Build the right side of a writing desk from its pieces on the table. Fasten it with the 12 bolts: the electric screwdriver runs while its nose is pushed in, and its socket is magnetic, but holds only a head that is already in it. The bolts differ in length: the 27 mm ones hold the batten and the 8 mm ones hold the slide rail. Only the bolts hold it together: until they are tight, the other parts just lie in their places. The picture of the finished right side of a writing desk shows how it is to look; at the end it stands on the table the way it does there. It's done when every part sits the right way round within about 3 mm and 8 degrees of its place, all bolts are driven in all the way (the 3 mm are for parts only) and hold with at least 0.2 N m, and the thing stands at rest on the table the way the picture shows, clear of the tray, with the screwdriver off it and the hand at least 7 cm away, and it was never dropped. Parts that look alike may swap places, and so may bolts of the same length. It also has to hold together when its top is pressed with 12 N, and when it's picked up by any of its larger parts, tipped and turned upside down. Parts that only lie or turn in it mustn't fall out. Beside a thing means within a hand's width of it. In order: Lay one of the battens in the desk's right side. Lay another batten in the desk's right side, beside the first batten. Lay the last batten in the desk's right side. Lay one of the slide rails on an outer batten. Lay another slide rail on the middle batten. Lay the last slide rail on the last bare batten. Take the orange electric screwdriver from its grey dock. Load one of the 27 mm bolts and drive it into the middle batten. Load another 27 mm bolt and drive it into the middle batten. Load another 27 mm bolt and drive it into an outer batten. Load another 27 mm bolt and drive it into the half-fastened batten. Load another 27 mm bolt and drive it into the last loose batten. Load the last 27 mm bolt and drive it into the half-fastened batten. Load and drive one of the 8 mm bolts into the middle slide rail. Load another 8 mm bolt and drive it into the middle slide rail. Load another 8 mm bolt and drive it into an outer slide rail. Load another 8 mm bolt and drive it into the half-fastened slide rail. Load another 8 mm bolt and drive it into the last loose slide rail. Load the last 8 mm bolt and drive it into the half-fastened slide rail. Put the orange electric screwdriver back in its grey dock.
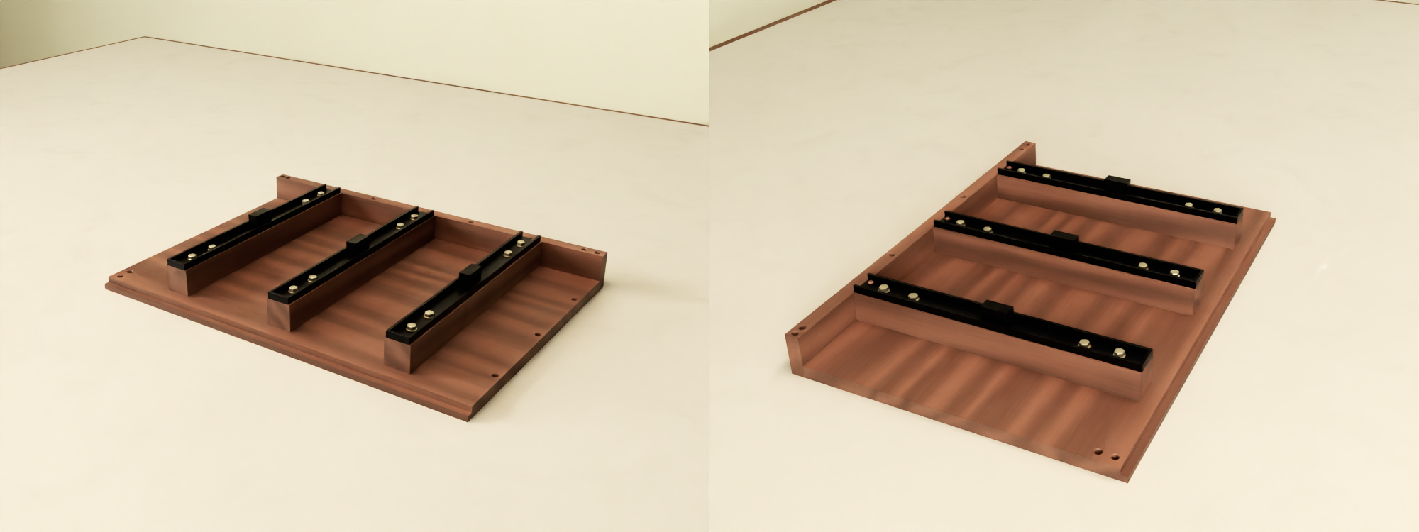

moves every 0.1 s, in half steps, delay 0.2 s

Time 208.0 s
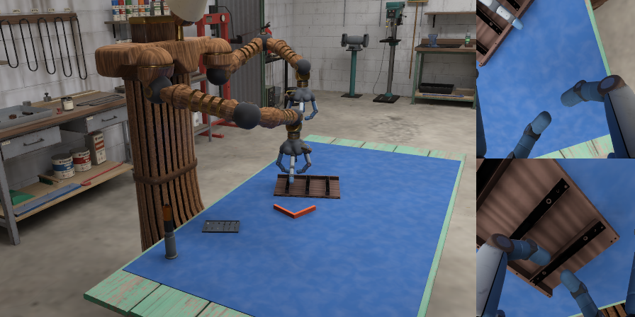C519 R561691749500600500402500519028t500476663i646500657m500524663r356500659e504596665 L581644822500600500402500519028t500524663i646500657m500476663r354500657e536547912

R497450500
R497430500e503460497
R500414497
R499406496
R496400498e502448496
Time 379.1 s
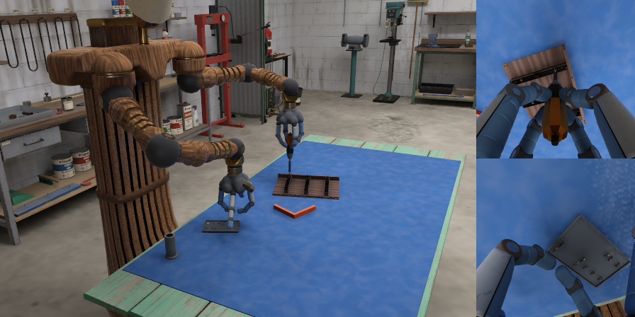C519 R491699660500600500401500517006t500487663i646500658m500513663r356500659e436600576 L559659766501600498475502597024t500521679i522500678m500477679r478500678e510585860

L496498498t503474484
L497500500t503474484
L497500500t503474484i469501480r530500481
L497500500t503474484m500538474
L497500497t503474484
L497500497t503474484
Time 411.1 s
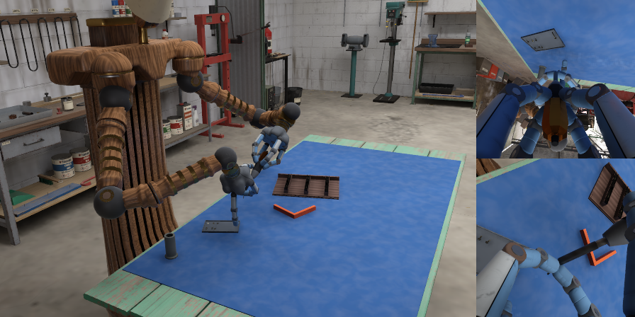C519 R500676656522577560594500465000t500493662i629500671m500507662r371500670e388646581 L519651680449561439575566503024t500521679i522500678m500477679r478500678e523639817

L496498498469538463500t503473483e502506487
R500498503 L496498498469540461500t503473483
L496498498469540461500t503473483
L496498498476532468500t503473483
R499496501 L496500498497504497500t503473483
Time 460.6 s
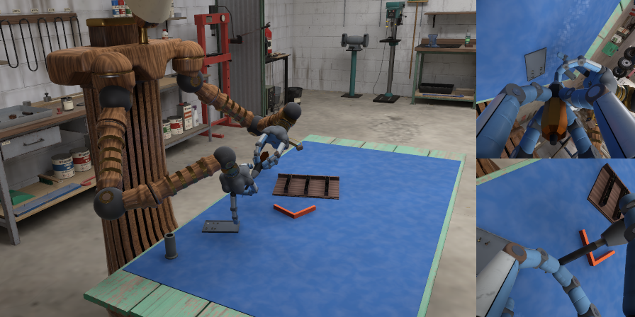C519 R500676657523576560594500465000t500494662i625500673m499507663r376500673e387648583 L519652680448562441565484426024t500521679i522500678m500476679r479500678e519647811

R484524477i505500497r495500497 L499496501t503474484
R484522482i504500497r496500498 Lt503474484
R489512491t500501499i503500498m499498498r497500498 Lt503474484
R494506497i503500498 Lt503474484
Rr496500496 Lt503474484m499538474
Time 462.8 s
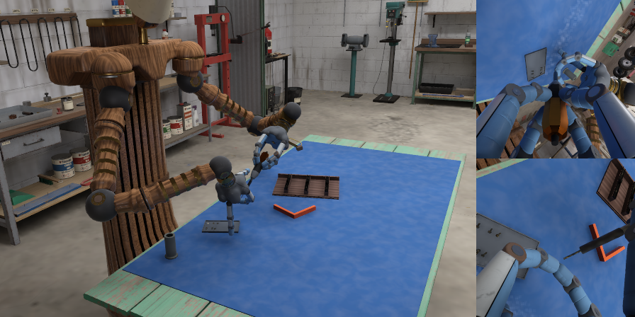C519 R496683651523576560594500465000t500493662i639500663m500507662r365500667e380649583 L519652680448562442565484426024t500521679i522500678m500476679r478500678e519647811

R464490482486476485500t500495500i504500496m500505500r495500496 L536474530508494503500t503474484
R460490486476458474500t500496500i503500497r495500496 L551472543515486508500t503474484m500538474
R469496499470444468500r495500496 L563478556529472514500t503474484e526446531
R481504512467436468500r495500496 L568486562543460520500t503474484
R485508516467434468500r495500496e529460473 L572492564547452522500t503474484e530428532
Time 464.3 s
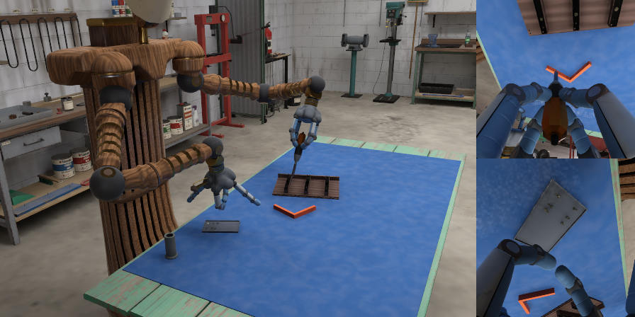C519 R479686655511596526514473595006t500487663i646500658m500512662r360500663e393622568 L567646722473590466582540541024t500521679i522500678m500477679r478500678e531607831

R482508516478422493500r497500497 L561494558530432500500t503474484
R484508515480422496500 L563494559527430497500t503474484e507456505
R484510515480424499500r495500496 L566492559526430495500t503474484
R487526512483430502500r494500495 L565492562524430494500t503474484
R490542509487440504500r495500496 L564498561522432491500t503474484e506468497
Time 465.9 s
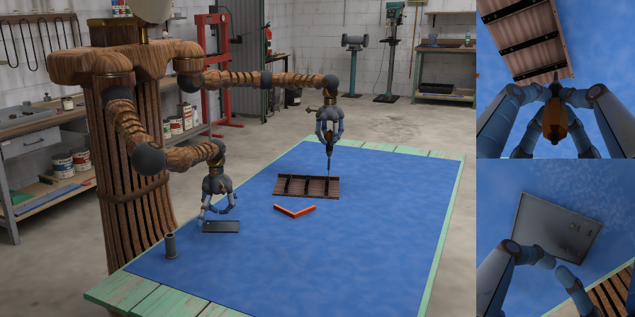C519 R473699661500600500412500548006t500487663i646500658m500512662r356500659e425605571 L605654755501600497475503597024t500521679i521500678m500477679r478500678e533591834

Lt503474484
Lt503474484
Lt503474484
Lt503474484
Lt503474484
Lt503474484
Lt503474484
Lt503474484
Lt503474484
Lt503474484
L497498500t503474484
L496510501t503474484e503502494
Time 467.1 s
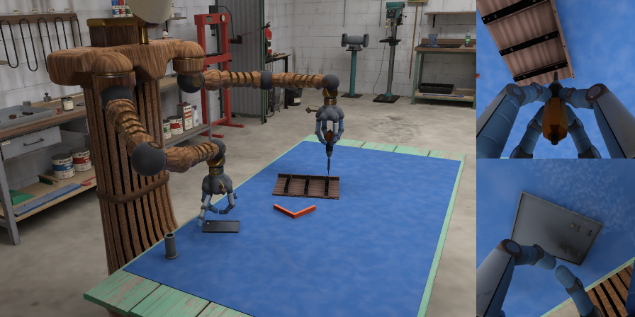C519 R473699661500600500413500548006t500487663i646500658m500512662r356500659e425605571 L605654755501600497475504597024t500521679i521500678m500477679r478500678e533591834

L494520503t503474484
L494520500t503474484
L494514497t503474484
L496504498t503474484
Lt503474484
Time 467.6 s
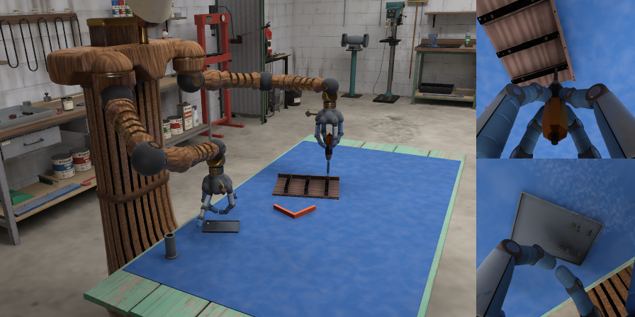C519 R473699661500600500413500548006t500487663i646500658m500512662r356500659e425605571 L605659755501600497475504597024t500521679i521500678m500477679r478500678e532593834

Lt503474484
Lt503474484
Lt503474484r530500481
Lt503474484
Lt503474484
Lt503474484
L496496501t503474484
L496498501t503474484
L496500501t503474484
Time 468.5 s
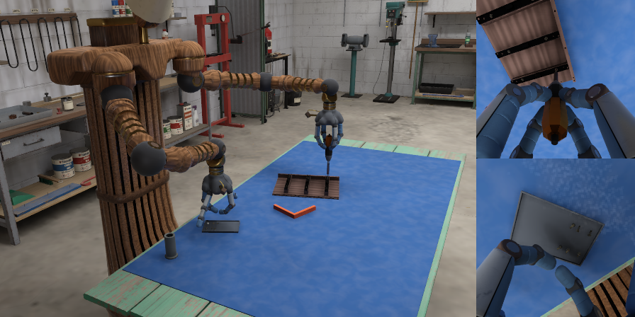C519 R473699661500600500413500548006t500487663i646500658m500512662r356500659e425605571 L605659755501600497475504597024t500521679i521500678m500477679r478500678e532593834

L497500500t503474484
L497502500t503474484
L497504500t503474484
L497506500t503474484
Lt503474484
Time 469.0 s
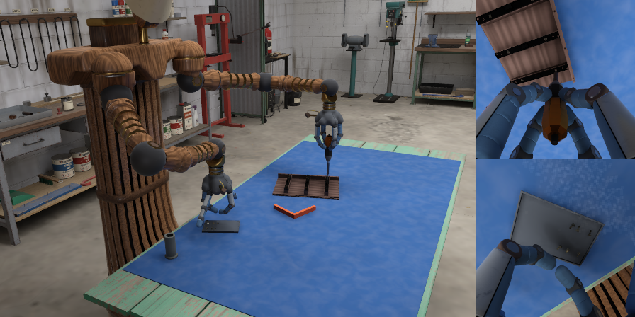C519 R473699661500600500413500548006t500487663i646500658m500512662r356500659e425605571 L605660756501600497475504597024t500521679i521500678m500477679r478500678e532594835

Lt503474484
Lt503474484
Lt503474484
Lt503474484
Lt503474484
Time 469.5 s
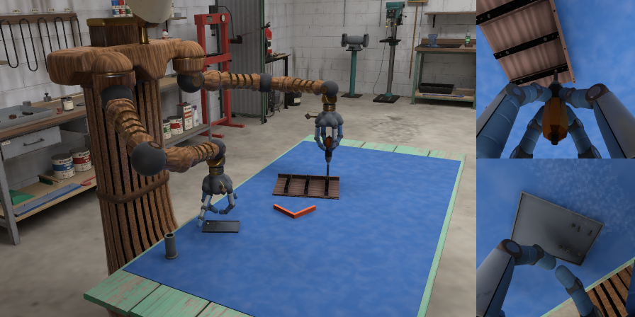C519 R473699661500600500413500548006t500487663i646500658m500512662r356500659e425605571 L605662756501600497475503597024t500521679i521500678m500477679r478500678e532594835

Lt503474484
L497498500t503474484
L497502500t503474484
L497506500t503474484
L496506501t503474484
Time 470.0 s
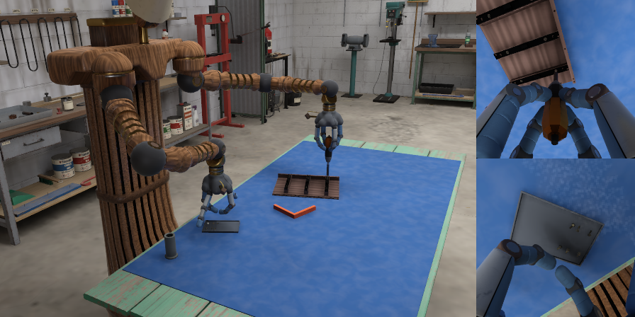C519 R473699661500600500413500548006t500487663i646500658m500512662r356500659e425605571 L605661756501600497475504597024t500521679i521500678m500477679r478500678e532594835

L496504501t503474484
L496502501t503474484
L497502500t503474484
L497504500t503474484
Lt503474484
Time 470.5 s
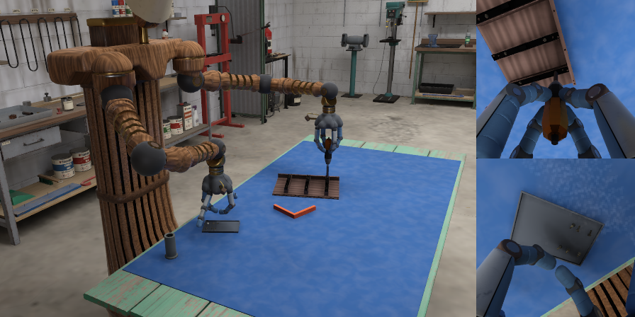C519 R473699661500600500413500548006t500487663i646500658m500512662r356500659e425605571 L604664756501600497475504597024t500521679i521500678m500477679r478500678e532596835

L497498500t503474484
Lt503474484
Lt503474484
Lt503474484
Lt503474484
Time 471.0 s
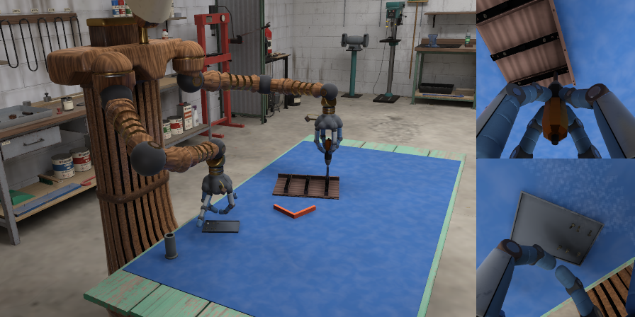C519 R473699661500600500413500548006t500487663i646500658m500512662r356500659e425605571 L604665756501600497475504597024t500521679i521500678m500477679r478500678e531597835

Lt503474484
Lt503474484
Lt503474484
Lt503474484
Lt503474484
Lt503474484
Lt503474484
Lt503474484
L499500499t503474484
L499502499t503474484
L497502500t503474484
Lt503474484
Lt503474484
Lt503474484
Lt503474484e503516489
L497502500t503474484
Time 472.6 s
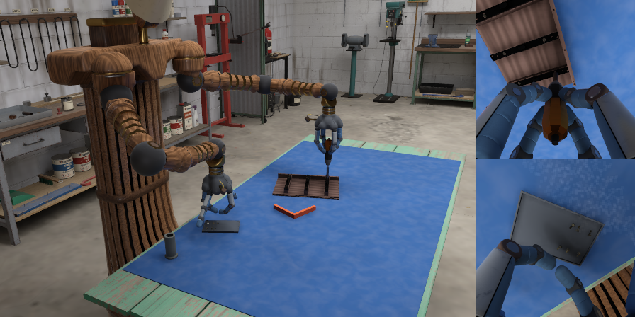C519 R473699661500600500413500548006t500487663i646500658m500512662r356500659e425605571 L604665756501600497475504597024t500521679i521500678m500477679r478500678e531597835

L496504498t503474484
Lt503474484
Lt503474484
L497504500t503474484
Lt503474484
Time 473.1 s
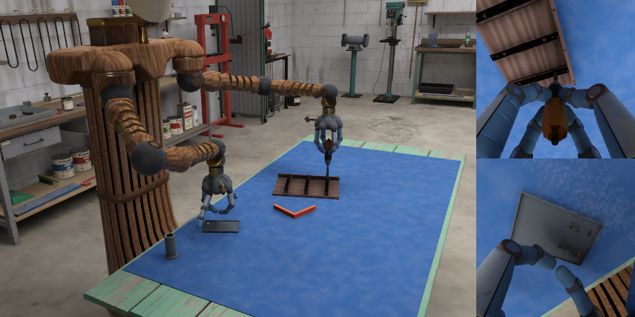C519 R473699661500600500413500548006t500487663i646500658m500512662r356500659e425605571 L604665756501600497475504597024t500521679i521500678m500477679r478500678e531599834

Lt503474484
Lt503474484
L499504499t503474484
Lt503474484
Lt503474484
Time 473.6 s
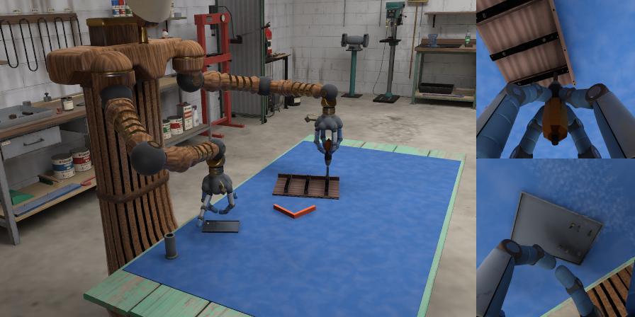C519 R473699661500600500413500548006t500487663i646500658m500512662r356500659e425605571 L604666756501600497475504597024t500521679i521500678m500477679r478500678e531599834

Lt503474484
L497504500t503474484i470501481
Lt503474484
Lt503474484
Lt503474484
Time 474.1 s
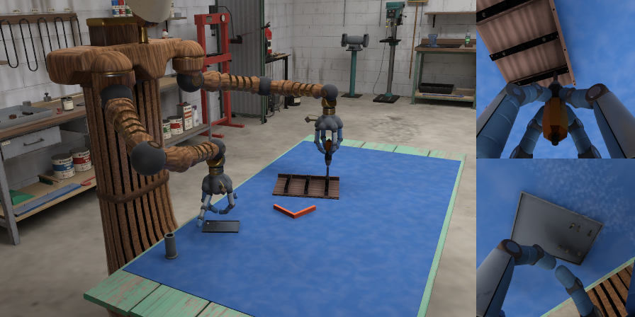C519 R473699661500600500413500548006t500487663i646500658m500512662r356500659e425605571 L605666756501600497475504597024t500521679i521500678m500477679r478500678e531599834

L496504498t503474484
Lt503474484
L497504500t503474484
Lt503474484
Lt503474484
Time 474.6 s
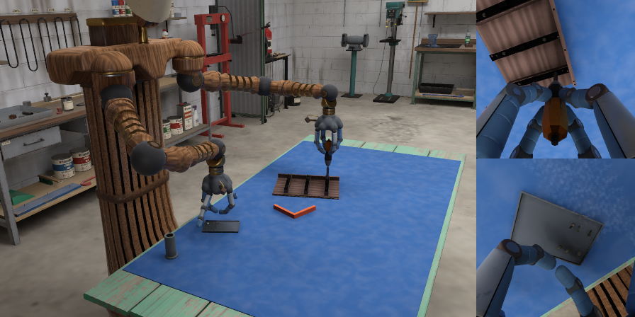C519 R473699661500600500413500548006t500487663i646500658m500512662r356500659e425605571 L604666756501600497475504597024t500521679i521500678m500477679r478500678e531599834

L497504500t503474484
Lt503474484
R499508499503500503500 Lt503474484
R497522497505500509500 L497504500t503474484
R496536496508498514500 Lt503474484
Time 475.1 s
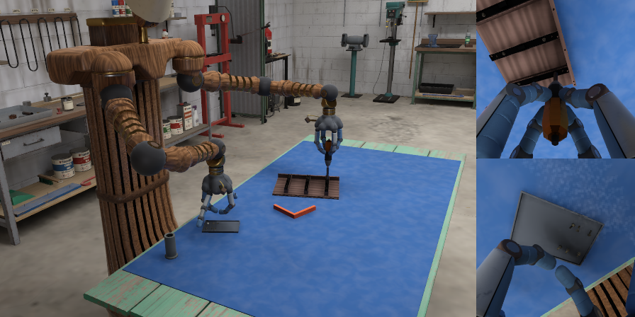C519 R473699661500600501412500548006t500487663i646500658m500512662r356500659e425605571 L605666756501600497475504597024t500521679i521500678m500477679r478500678e531599834

R497544494511498517500 Lt503474484
R499538496508500514500 L497506500t503474484
R496524498 Lt503474484
R494514500 Lt503474484
R497510497 Lt503474484
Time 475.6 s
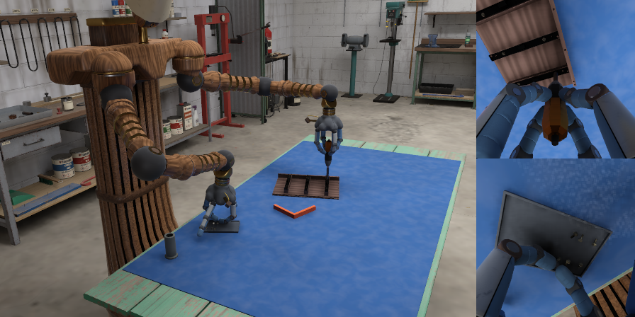C519 R472708660488599507413486547006t500487663i646500658m500512662r356500659e424610573 L605666756501600497475504597024t500521679i521500678m500477679r478500678e531599834

R497506497500500500500 Lt503474484
Lt503474484
Lt503474484
Rt500501502m500497500r498500498 Lt503474484
Rt500503502m500496500 Lt503474483
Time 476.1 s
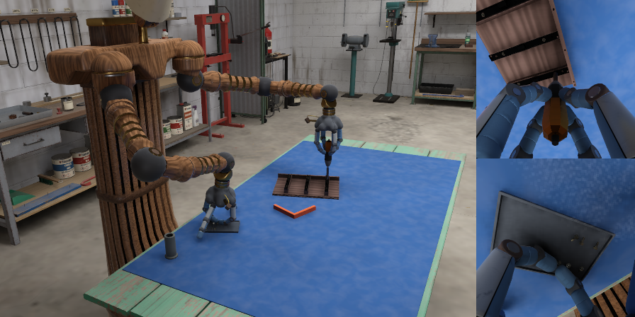C519 R472710660487599507413485547004t500489661i646500658m500512662r356500659e424611573 L605667756501600497475504597024t500521679i521500678m500477679r478500678e531599834

Rm500495500 L497504500t503474483
Rt500503502m500495500 Lt502474484
Rt500499500i499500501m500497498r498500498 Lt502474484
Rt500501499i493500506m500495496r502500501 L497506500t502474484
Rr505500504 Lt502474484
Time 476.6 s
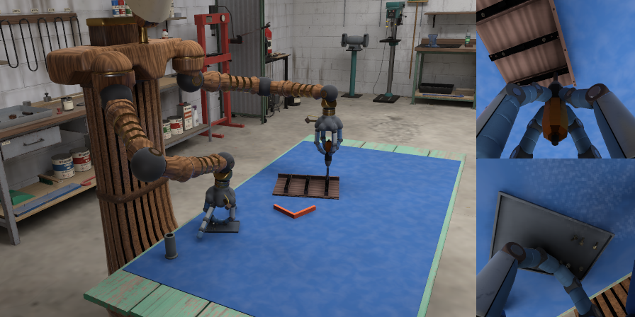C519 R472710660487599507413485547000t500493662i646500658m500509663r357500660e424611573 L605667756501600497475504597024t500521679i521500678m500477679r478500678e531600834

Ri492500506r506500505 Lt502474484
Rt500502499i492500506m500495496r504500503 Lt502474484
Ri492500506r504500502 Lt502474484
Ri492500505r504500503 Lt502474484
Ri492500505r507500504 L497506500t502474484
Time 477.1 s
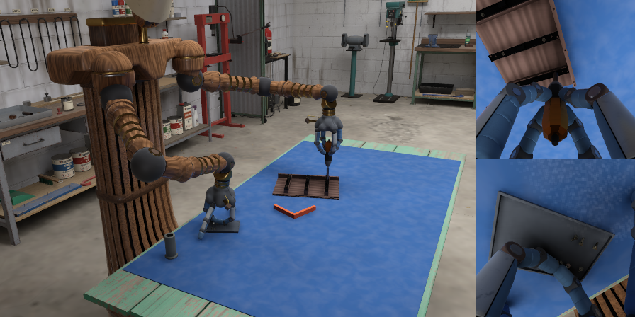C519 R472710660487599508413485547000t500493661i636500665m500508662r364500666e424611573 L605667756501600497475504597024t500521679i521500678m500477679r478500678e531600834

Ri492500505r508500505 Lt502474484r531500480
Ri492500505r506500504 Lt502474484
R499504499r508500505 Lt502474484i470500481
R499502499i492500505 Lt502474484
R497494500 Lt502474484
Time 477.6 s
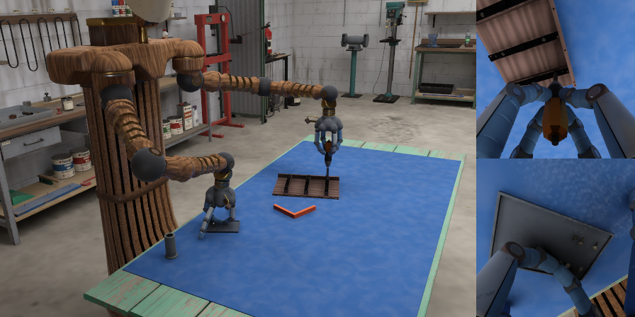C519 R472710660487599507413485547000t500493661i634500667m500508662r366500667e424611573 L605667756501600497475504597024t500521679i521500678m500477679r478500678e531600834

R497482500499500496500i492500505r508499505 L496506498t502474484
R499462501495500488500i492500505r508500505 Lt502474484i470501481
R498446504491500484500i491500505r506500503e509466492 L497504500t502474484
R498450507491500484500 Lt502474484
R498462507493500487500r503500501 L497506500t502474484
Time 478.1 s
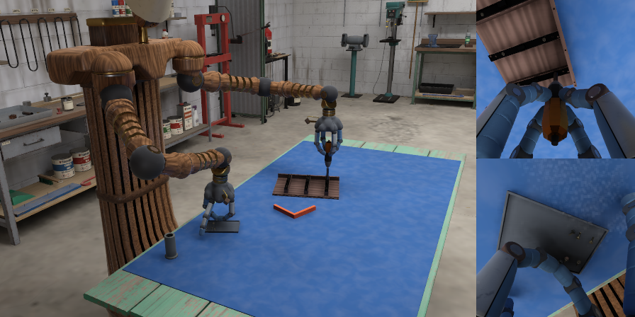C519 R472704660493600505413491548000t500493661i625500673m500508662r375500673e424608572 L604667756501600497475504597024t500520679i521500678m500477679r478500678e531600834

R498478504496500493500i498500501r504500502 L497506500t502474484
Lt502474484
Rr502500501 Lt502474484
L497506500t502474484i473507483m509538474r533494480
Ri499500500 L497508500t502474484i474509483m511538474r533492479
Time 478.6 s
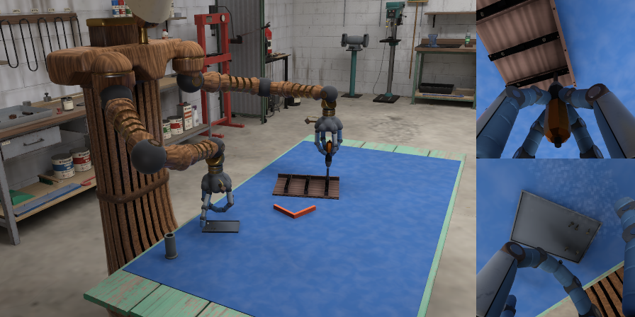C519 R472697661501600500412500548000t500493661i619500676m500508662r381500676e426604571 L604668756501600497475504597024t500520679i519496677m492477679r476504679e531600834

Lt502474484
Lt502474484i472504482r532497480
R499500499 Lt502474484i471502482r531499481
Lt502474484m500538474
Lt502474484
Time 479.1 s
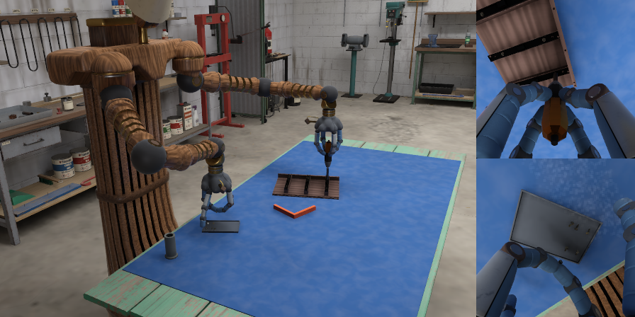C519 R472698661500600500412500548000t500493661i618500676m500508662r382500676e426604571 L604668756501600497475504597024t500521679i522501678m501477679r479499678e531601834

Lt502474484
Lt502474484r530500481
Lt502474484i470501482
Lt502474484
Lt502474484m499538474
Lt502474484r530501481
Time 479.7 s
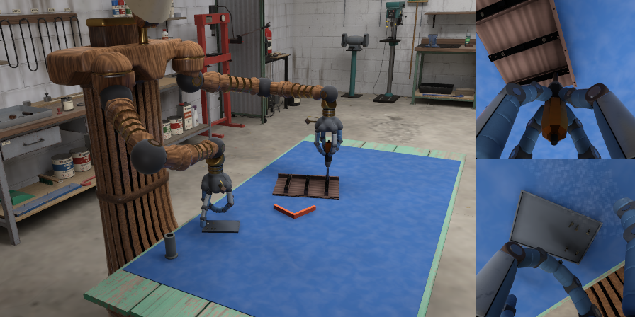C519 R472698661500600500412500548000t500493661i618500676m500508662r382500676e425604571 L605668756501600497475504597024t500521679i522501678m501477679r479499678e531601834

Lt502474484i470500482
Lt502474484
Lt502474484
Lt502474483i470501481
Lt502474483
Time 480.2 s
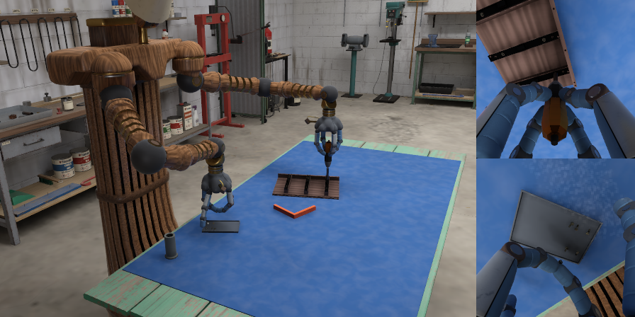C519 R472698661500600500412500548000t500493661i618500676m500508662r382500676e425604571 L605668756501600497475504597024t500521679i522500678m501477679r479499678e531600834

Lt502474484
Lt502474484i471501482
Lt502474484
Lt502474484
Lt502474484i470500482m499538474
Lt502474484
Lt502474484
Lt502474484
Lt502474484
Lt502474484
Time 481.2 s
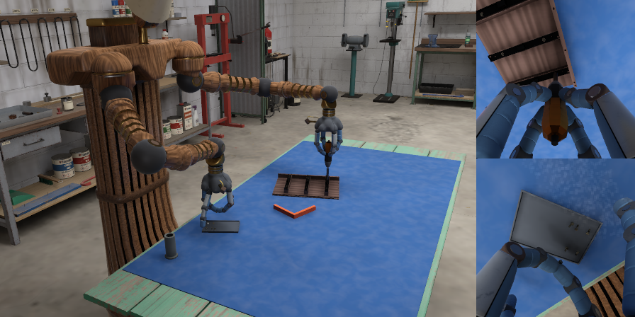C519 R472698661500600500412500548000t500493661i618500676m500508662r382500676e425604571 L605668756501600497475504597024t500521679i522500678m500477679r479499678e531601834

Lt502474484
Lt502474484
Lt502474484
Lt502474484
Lt502474484
Lt502474484
Lt502474484
Lt502474484
Lt502474484
Lt502474484
Lt502474484
Lt502474484
Lt502474484
Lt502474484
L497502500t502474484
L497496500t502474484
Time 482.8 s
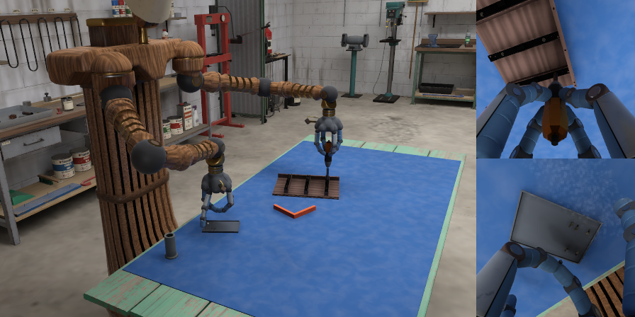C519 R472698661500600500412500548000t500493661i618500676m500508662r382500676e425604571 L605668756501600497475504597024t500521679i522500678m500477679r479500678e531601834

L496492498t502474484
L497492500t502474484
Lt502474484
Lt502474484
Lt502474484
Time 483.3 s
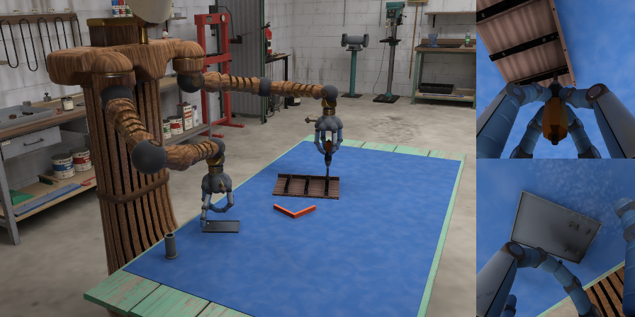C519 R472698661500600500412500548000t500493661i618500676m500508662r382500676e425604571 L605667756501600497475504597025t500521679i522500678m500477679r479500678e531600834

Lt502473484
Lt502473484
Lt502473483r531500480
Lt502473483i470501481
Lt502473483
Lt502473483
Lt502473483
L497500500t502473483
L497504500t502473483
Lt502473483
Lt502473483
Lt502473483
Lt502473483
